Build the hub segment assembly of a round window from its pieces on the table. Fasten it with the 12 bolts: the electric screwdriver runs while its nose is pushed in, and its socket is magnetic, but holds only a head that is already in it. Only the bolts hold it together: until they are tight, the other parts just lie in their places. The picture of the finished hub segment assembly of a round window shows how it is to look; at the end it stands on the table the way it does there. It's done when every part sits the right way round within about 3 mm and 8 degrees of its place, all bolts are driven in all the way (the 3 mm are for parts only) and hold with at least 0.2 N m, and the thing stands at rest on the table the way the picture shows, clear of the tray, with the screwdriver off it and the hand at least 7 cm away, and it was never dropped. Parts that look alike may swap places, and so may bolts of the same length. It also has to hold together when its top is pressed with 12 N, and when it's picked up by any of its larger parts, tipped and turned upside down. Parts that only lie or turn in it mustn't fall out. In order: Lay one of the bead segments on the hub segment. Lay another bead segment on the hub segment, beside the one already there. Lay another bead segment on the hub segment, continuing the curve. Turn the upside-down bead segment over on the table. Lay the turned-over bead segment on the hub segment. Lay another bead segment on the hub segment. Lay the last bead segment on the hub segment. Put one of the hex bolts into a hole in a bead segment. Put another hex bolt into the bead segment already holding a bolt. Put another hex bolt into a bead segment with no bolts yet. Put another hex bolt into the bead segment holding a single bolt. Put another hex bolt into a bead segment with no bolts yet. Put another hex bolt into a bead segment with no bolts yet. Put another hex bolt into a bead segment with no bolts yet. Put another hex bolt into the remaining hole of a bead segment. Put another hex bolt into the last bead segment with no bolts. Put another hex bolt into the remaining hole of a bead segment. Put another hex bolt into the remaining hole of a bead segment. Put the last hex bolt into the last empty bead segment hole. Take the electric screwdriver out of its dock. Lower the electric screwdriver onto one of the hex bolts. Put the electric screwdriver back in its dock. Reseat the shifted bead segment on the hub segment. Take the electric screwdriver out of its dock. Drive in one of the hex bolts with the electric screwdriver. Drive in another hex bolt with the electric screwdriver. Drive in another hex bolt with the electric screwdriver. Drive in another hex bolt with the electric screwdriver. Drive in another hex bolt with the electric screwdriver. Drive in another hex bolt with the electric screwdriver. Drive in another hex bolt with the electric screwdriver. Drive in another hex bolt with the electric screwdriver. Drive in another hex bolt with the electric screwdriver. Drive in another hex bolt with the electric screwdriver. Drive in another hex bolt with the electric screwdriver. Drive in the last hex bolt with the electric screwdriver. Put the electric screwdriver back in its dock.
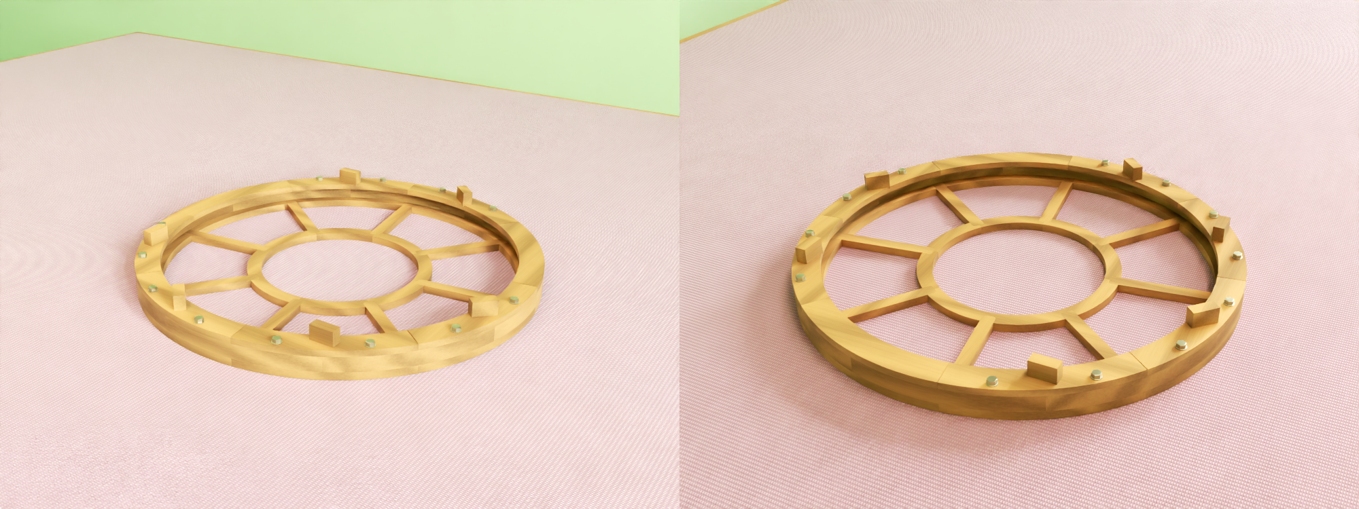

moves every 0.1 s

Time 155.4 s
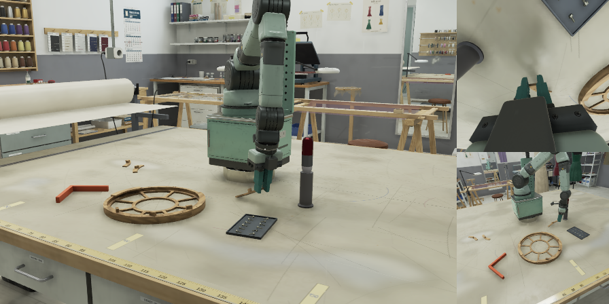C512 R525605585493599513410500456018e531468600

R502509495490500495500
R503511495491500496500
R503512496493500496500
R503514496495500497500
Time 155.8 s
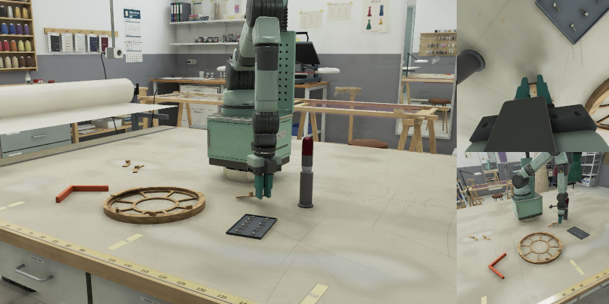C512 R526609583499600502410500456018e526470597

R503514496
R502513496
R501510497
R500508498
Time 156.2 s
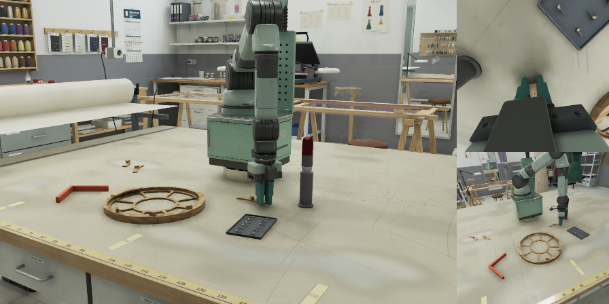C512 R527614582500600500410500456018e526474594

R500506498
hold
hold
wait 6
R500501500500500500514
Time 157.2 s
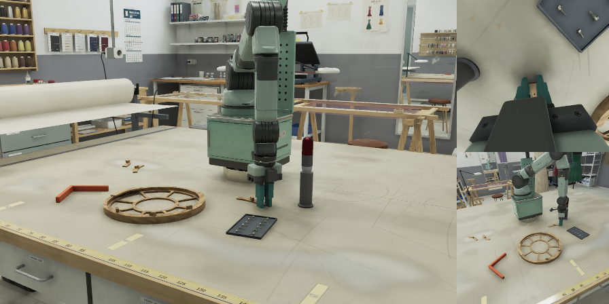C512 R527615582500600500410500456018e526476593

R500501500500500500509
R500500500
hold
hold
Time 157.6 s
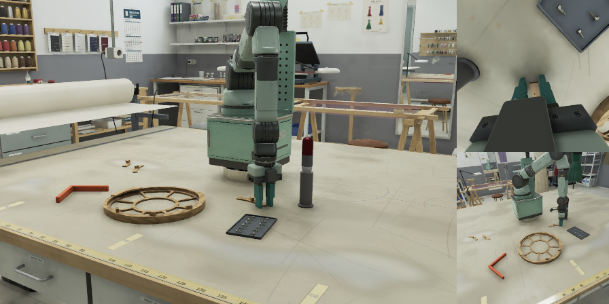C512 R527615582500600500410500456027e526476593

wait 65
R500499500
R500492500
R499483502500501500500
R494477507500504500500
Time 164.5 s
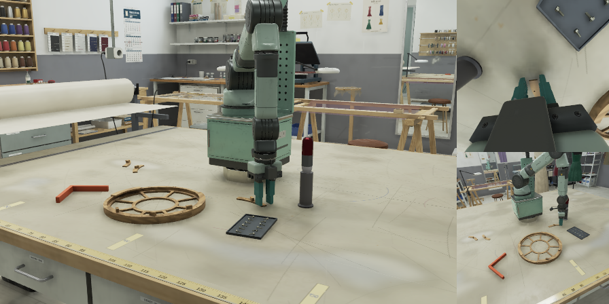C512 R527612582500600500410500456027e525473595

R489477514500507500500
R484485521500510500500
R481495525500511500500
R484504521500509500500
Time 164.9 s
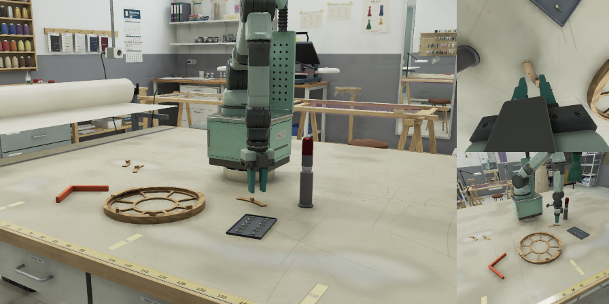C512 R521606590500600500405500468027e520466599

R491509513500506500500
R496508507
hold
hold
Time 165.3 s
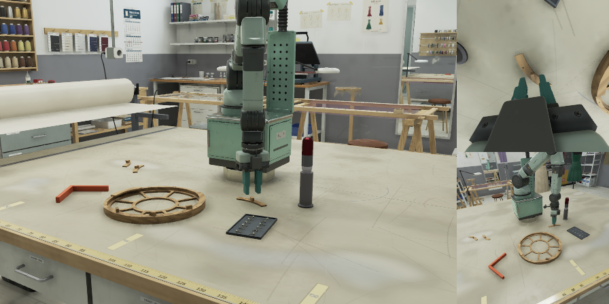C512 R518608594500600500404500473027e517468597

hold
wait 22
R500501500500500500496
R500504500
R500506500500500500495
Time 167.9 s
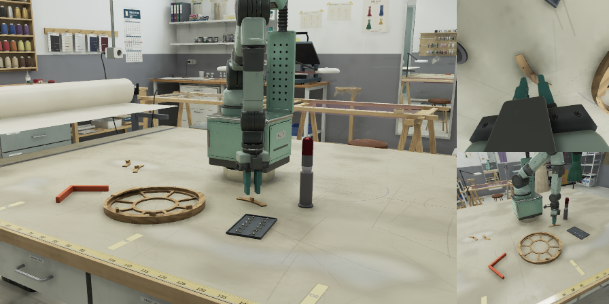C512 R518609594500600500404500473023e517469597

R500507500
R500507499
R500507499
R500506500
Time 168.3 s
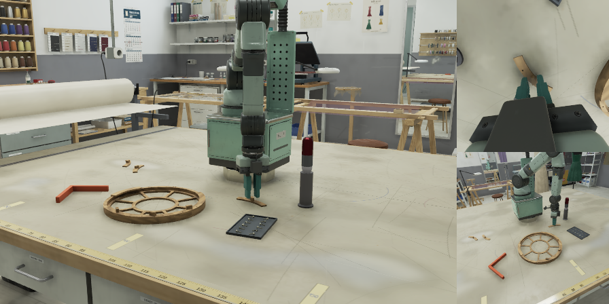C512 R518612593500600500404500473019e517472595

R500505500
R500504500500500500503
R500504500
hold
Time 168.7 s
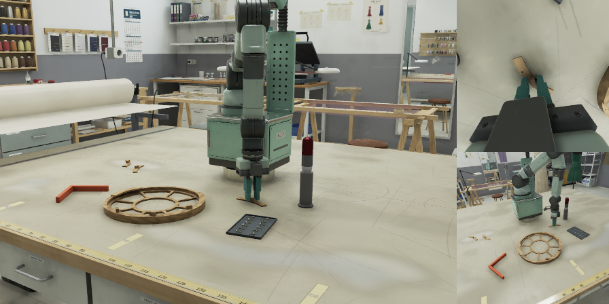C512 R518614593500600500404500473022e517473594

R500501500499500500495
R500500500499500500478
hold
hold
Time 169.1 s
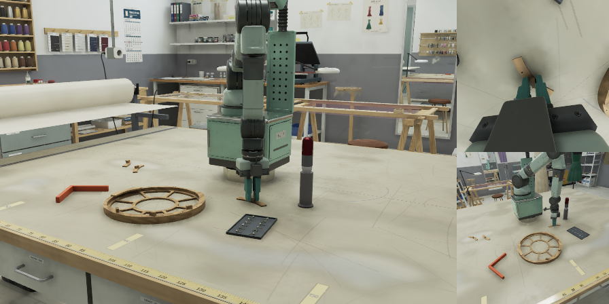C512 R518614593500600499404500473008e517474594

hold
hold
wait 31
R500498500
R499488500
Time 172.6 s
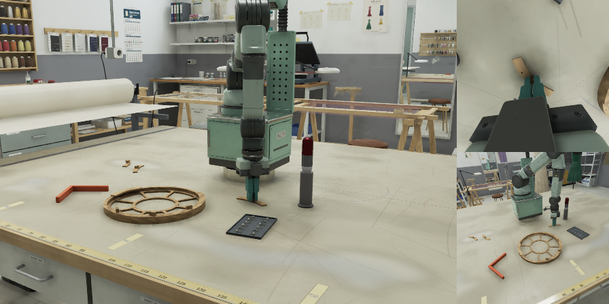C512 R518613593500600499404500473007e517473594

R496476500
R488465499
R478463499501499500500
R464471501501498500500
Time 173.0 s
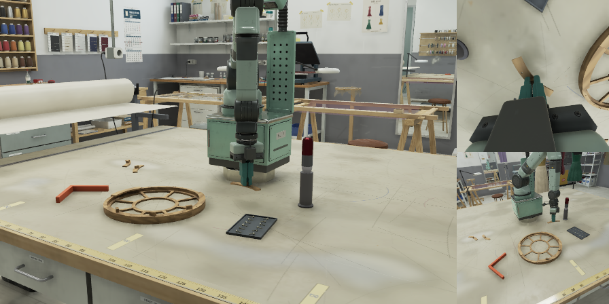C512 R512599593500600499404500472007e514461602

R452482503
R446493507500498500500
R445498511500498500500
R447500517500498500500
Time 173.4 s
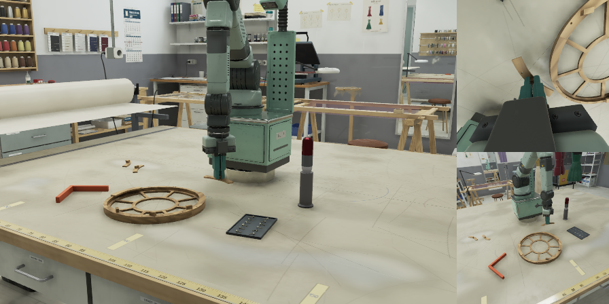C512 R490596597501600499405500469007e495457609

R452501523500498501500
R454502529500497501500
R459506531
R466515528501498500500
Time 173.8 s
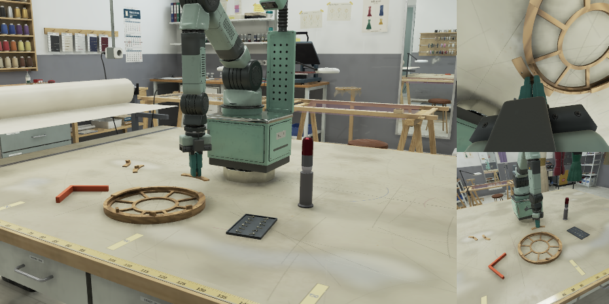C512 R471598609500600499406500466007e478458616

R475523522
R486524512
R494518504
R499510500
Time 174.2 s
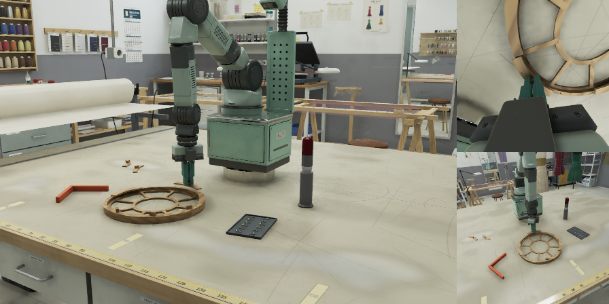C512 R466607613500600500406500465007e469466613

hold
hold
hold
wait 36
R499502500
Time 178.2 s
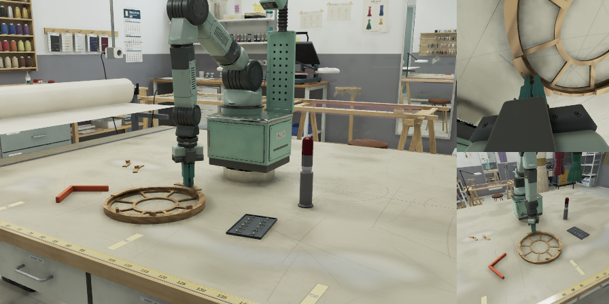C512 R466607613500600500406500465007e469467612

R499503500
R500504500
R500503500
R500503500
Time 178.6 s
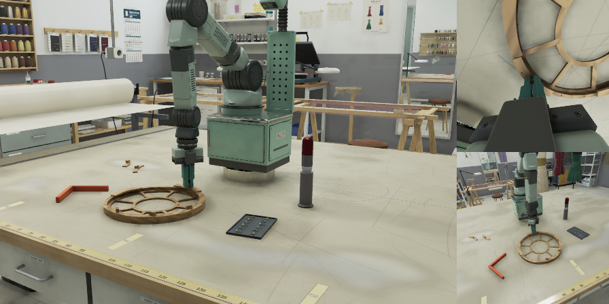C512 R466609613500600500406500465007e469468612

R499502499
hold
R498500499
hold
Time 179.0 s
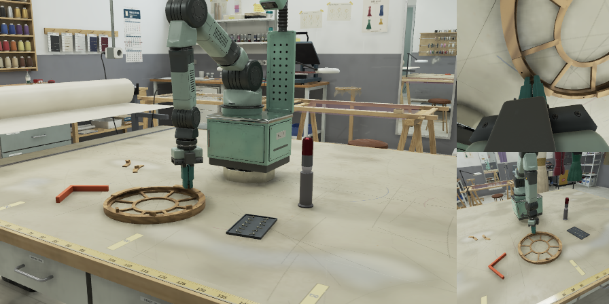C512 R466609613500600500406500465007e468469611

hold
hold
R500501500
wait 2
R500501500
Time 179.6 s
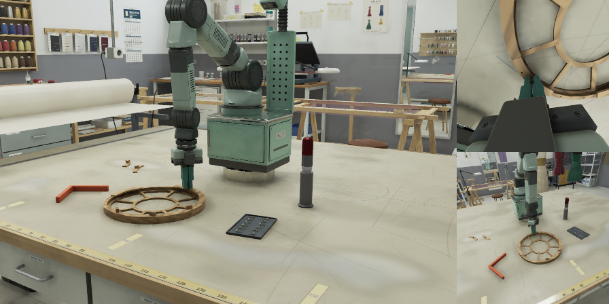C512 R466609613500600500406500465007e468469611

hold
R500502500
R500502500
hold
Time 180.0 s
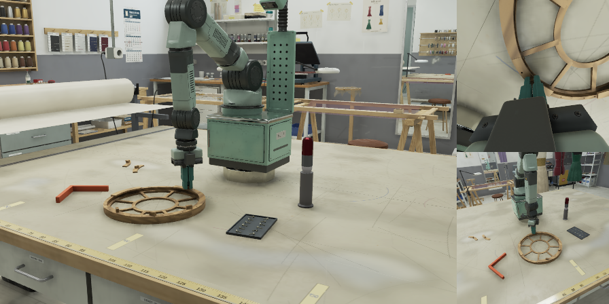C512 R466610613500600500406500465007e468470611

hold
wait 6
R500501500500500500514
R500500500500500500509
hold
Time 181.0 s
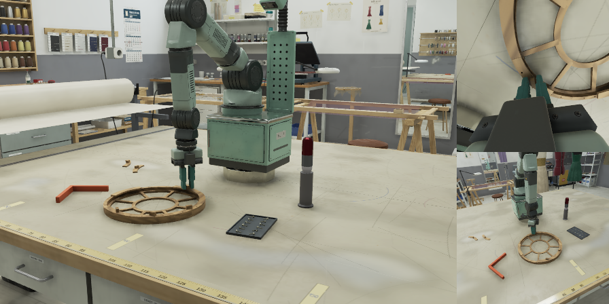C512 R466610613500600500406500465021e468470611

hold
hold
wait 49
R500499500
R499491502
